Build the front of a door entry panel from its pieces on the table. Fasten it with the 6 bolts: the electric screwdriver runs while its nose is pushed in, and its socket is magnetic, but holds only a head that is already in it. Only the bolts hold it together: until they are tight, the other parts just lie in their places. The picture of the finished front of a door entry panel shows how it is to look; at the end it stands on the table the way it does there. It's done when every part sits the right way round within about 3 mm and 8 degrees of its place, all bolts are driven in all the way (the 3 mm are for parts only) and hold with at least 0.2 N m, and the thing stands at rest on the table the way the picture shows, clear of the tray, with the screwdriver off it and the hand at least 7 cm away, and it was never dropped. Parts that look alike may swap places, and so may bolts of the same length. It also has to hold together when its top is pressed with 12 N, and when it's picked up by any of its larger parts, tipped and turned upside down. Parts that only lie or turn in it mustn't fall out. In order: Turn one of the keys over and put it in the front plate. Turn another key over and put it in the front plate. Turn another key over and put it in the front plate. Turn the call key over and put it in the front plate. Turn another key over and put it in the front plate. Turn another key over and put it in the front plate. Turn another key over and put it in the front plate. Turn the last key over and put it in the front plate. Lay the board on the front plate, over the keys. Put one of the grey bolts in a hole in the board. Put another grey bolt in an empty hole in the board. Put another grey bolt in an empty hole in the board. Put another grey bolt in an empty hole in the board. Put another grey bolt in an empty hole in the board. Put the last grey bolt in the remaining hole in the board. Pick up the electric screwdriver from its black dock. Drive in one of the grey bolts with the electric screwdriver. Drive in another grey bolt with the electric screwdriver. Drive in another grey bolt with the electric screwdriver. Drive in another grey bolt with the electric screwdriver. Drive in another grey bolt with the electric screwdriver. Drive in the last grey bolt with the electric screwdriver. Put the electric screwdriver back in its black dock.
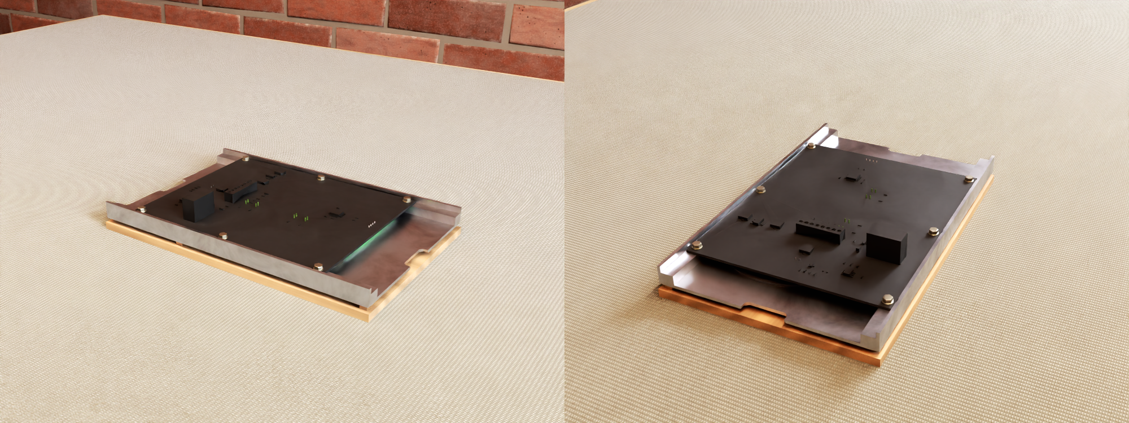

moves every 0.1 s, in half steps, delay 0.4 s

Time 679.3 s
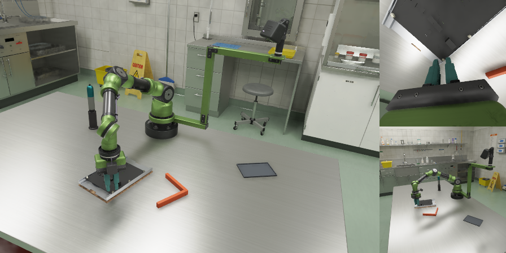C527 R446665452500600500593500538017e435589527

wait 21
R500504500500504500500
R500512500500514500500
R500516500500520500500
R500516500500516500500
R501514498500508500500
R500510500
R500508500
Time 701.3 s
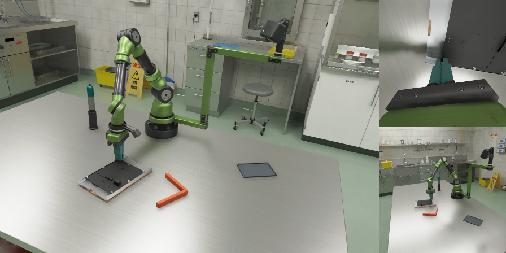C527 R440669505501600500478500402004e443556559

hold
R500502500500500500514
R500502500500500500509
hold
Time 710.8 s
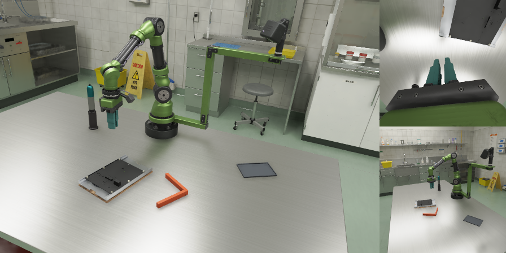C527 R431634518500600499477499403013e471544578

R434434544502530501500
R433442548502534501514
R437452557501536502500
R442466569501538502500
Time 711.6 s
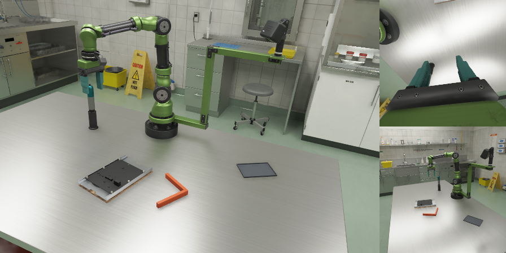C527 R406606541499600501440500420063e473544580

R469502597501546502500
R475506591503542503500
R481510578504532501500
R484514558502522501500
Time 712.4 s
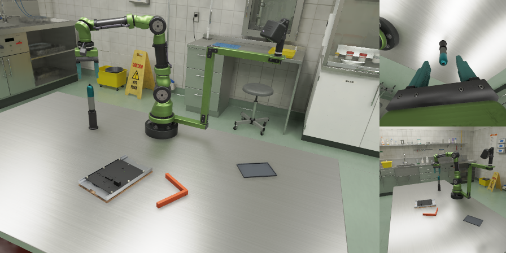C527 R391607578499600505405500468063e470544583

R500500500
hold
hold
hold
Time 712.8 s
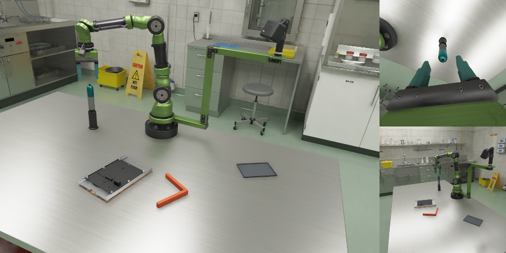C527 R391609580499600505405500470063e469544583

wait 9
R499510502
R499526504500500500493
R500546508
R499564510500500500486
R497572512
R497570510e480504490
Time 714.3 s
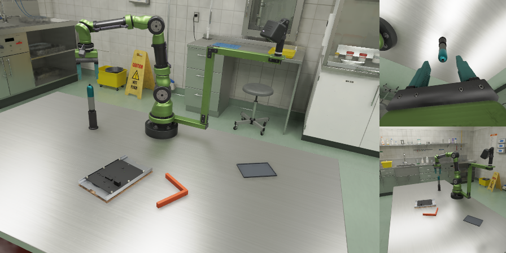C527 R391610580499600505405500469063e468544583

R500562508
R499552504
R499536504
R500520500
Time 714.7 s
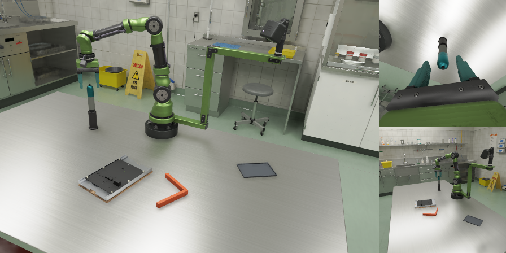C527 R390624582499600505405501470063e465545583

R502510499
hold
R500500500
R500500500500500500460
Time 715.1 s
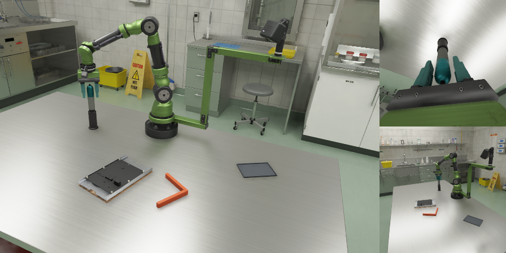C527 R390634583499600505405501469049e462545581

R500500500500500500460
R500500500500500500460
R500500500500500500460
R500500500500500500468
hold
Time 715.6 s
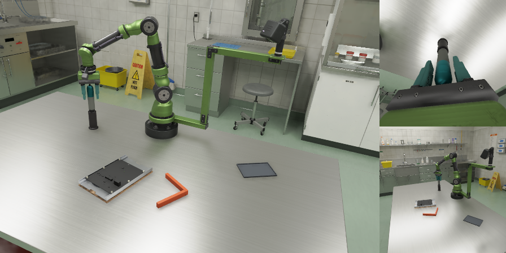C527 R390635583499600505405500469049e462545581

hold
hold
hold
hold
hold
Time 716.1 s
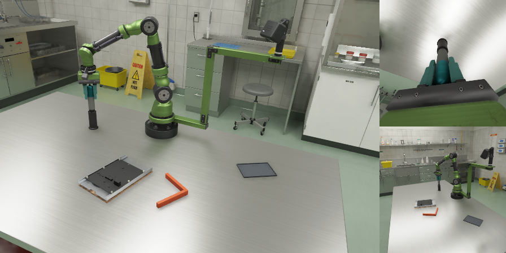C527 R390635583498600505405500469031e462545581

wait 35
R502498501
R502488501
R502474501
R498454501
R496434499
R499420498
R501416496
R503422490500498500500
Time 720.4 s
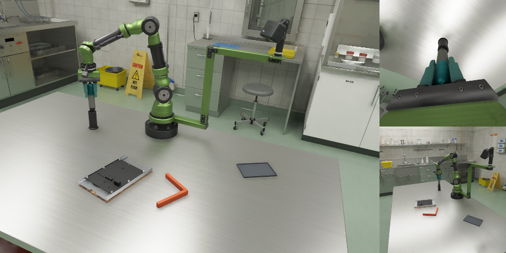C527 R390630583499600505405501470031e464545582

R504436476500492500500
R511458453500482500500
R517478430500474500500
R523492415500470500500
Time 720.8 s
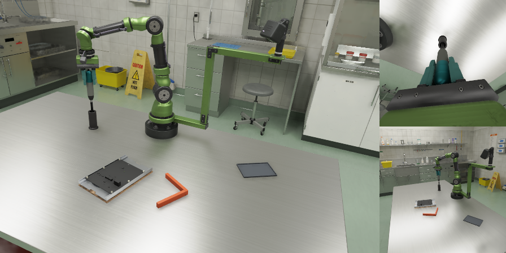C527 R390613582499600505405500469031e468544583

R528498406498468499500
R531498403498468499500
R533498403500470500500
R538496407500470500500
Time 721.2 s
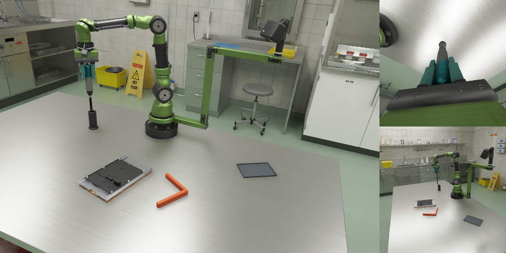C527 R394607568498600505412500452031e471544583

R543496410500470500500
R551498412498470499500
R556502416498470499500
R561504421500470500500
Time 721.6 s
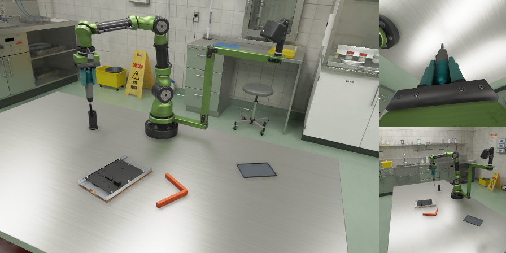C527 R401607547497600504426501433031e472544581

R566508425500468500500
R570514428500468500500
R571522430500468500500
R568530434500470500500
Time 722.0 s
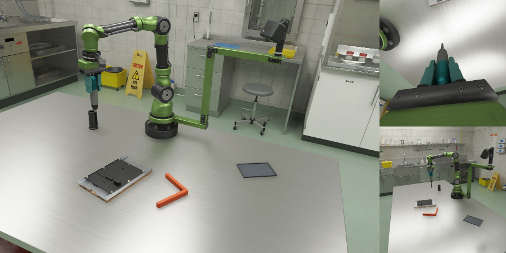C527 R414607529496600503443500418031e473544580

R564538441499472498500
R552542452499476498500
R538544467500482500500
R520542481500490500500
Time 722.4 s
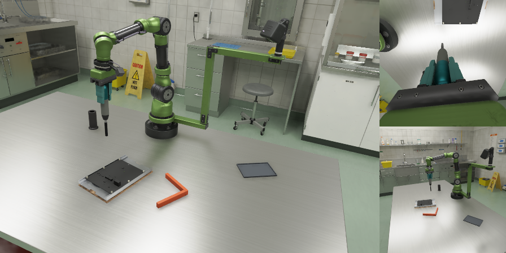C527 R429612513495600503465501407031e473544577

R508536492500496500500
R502526499
R500516500
R498506499
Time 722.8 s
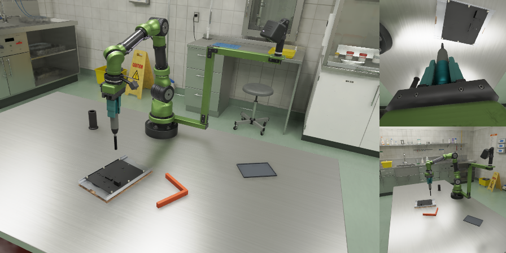C527 R437622505495600502478501402031e471545573

hold
hold
hold
hold
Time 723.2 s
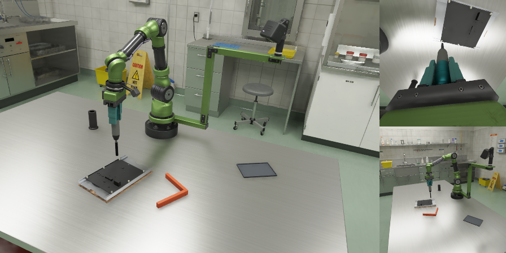C527 R438627505495600502478501402031e470545572

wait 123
R502500501
R508504500
R513508499
R511510497
R509508498
R504506499
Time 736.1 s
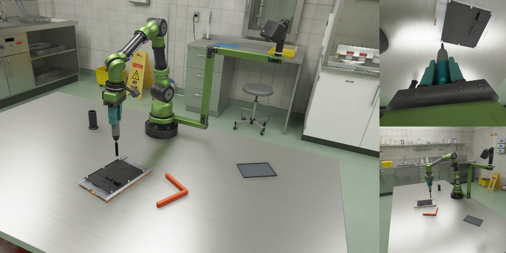C527 R438627505495600502478501402031e470545572

hold
R500502500
hold
R500500500
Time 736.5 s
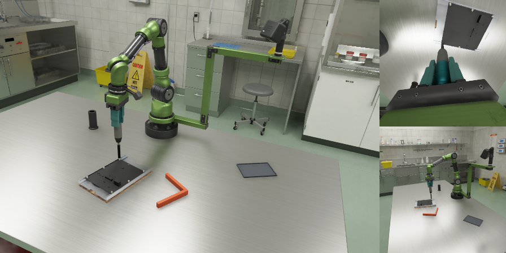C527 R440629505495600502478500402031e470545572

R500500500
hold
R500502500
hold
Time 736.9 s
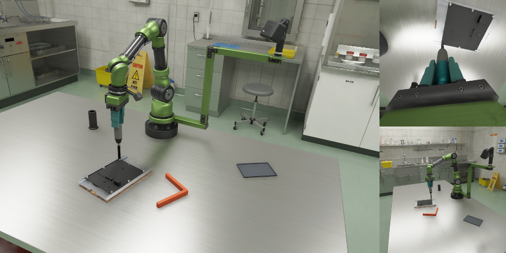C527 R440630505495600502478500402031e470545572

hold
hold
hold
hold
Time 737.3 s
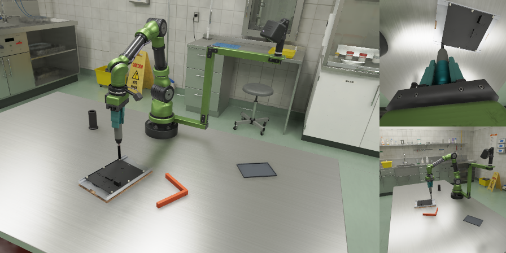C527 R440630504495600501478500402031e470545572

hold
hold
hold
hold
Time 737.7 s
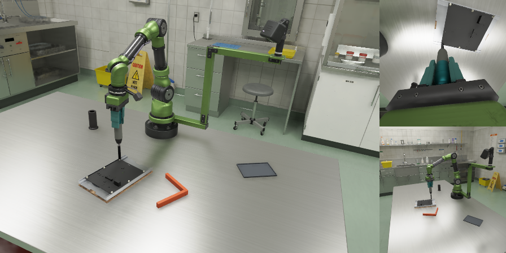C527 R440630505495600501478500402031e470545572

hold
hold
hold
hold
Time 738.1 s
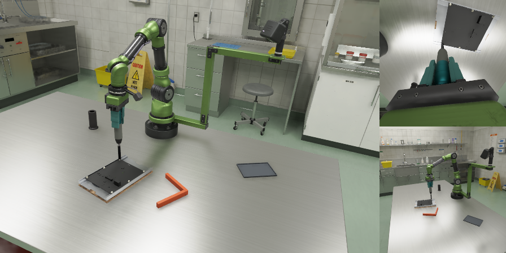C527 R440630505496600501478500402031e470545572

hold
hold
R499498502
R499496502
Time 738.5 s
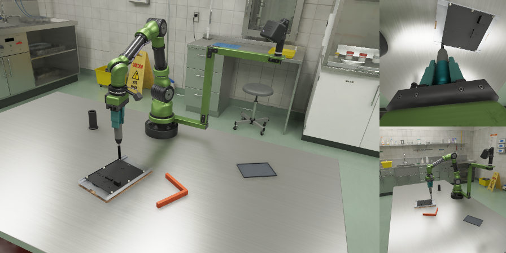C527 R440630505496600501478500402031e470545572

R500494500500486500500
R499494498500462500500
R498494499500450500500
R500496500500450500500
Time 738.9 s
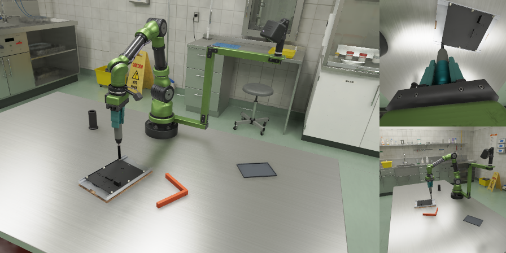C527 R440630505495600502478500402031e470545572

R500498500500464500500
R500498500500484500500
R500498500500496500500
hold
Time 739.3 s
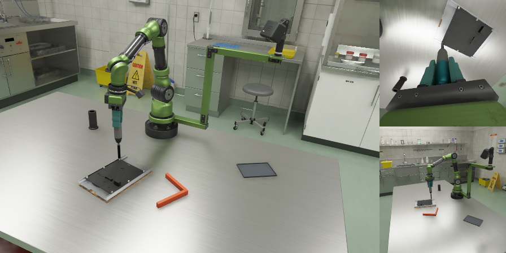C527 R440629505495600500511500401031e471545573

hold
hold
hold
hold
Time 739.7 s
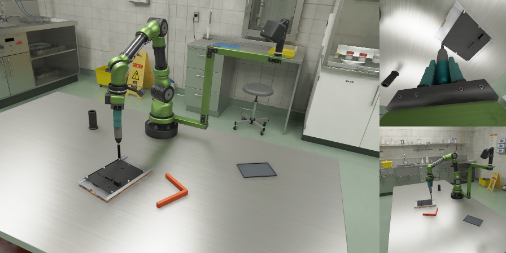C527 R440629505495600500518500402031e471545573

hold
hold
hold
hold
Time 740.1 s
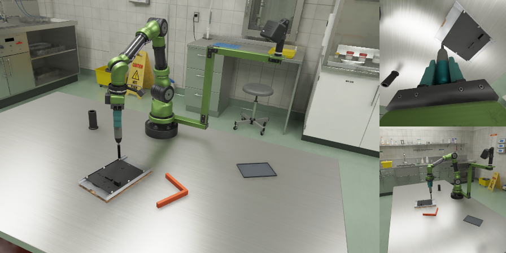C527 R440629505495600500518500402031e471545573

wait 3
R500500500
R501502498
hold
R500500500
R500500500
R501500498
R502500499
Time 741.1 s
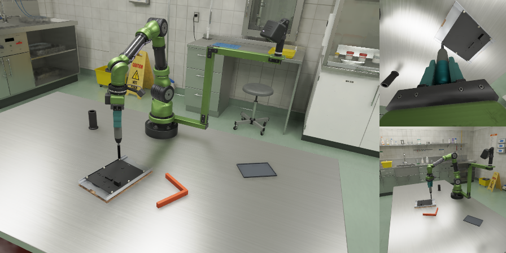C527 R440630505495600500518500402031e471545572

hold
R501500502
hold
R499500502
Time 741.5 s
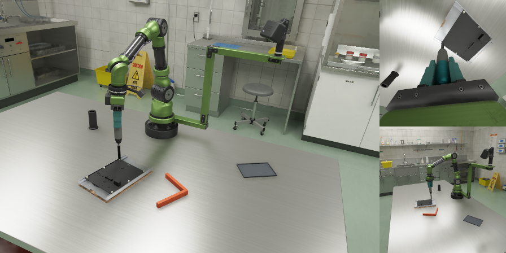C527 R440630504495600500518501402031e470545572

hold
hold
R500502500
hold
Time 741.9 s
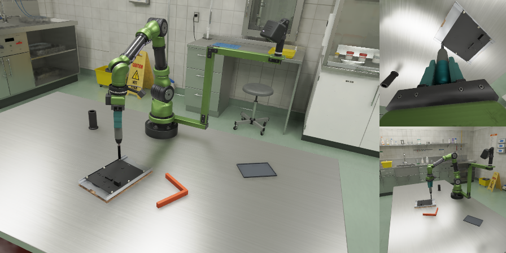C527 R440630505495600499518500402031e471545573

hold
hold
hold
hold
hold
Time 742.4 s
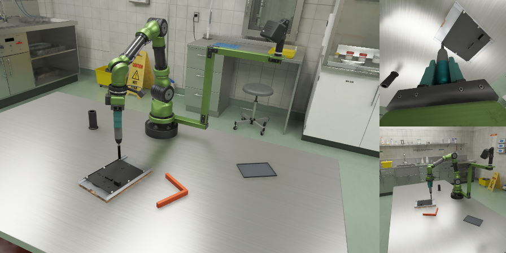C527 R440630505495600499518500402031e471545573

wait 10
R500498500
R500496500500498500500
R500494500500490500500
R500494500500478500500
R500494500500466500500
R500496500500460500500
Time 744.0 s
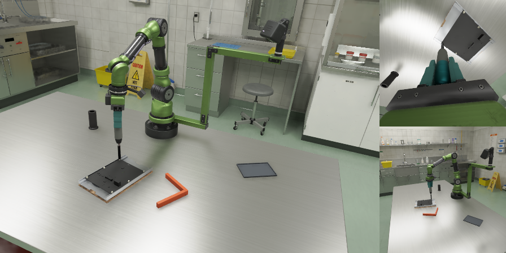C527 R440630505495600499519500402031e471545573

R500498500500460500500
R500498500500466500500
R500498500500480500500
hold
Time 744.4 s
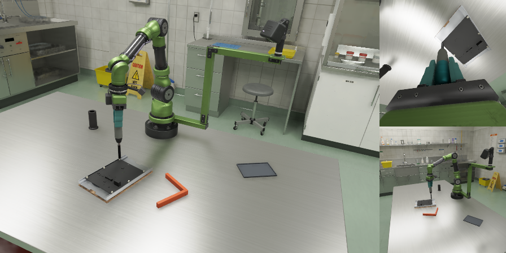C527 R440629505496600498541500409031e471545573

hold
hold
hold
hold
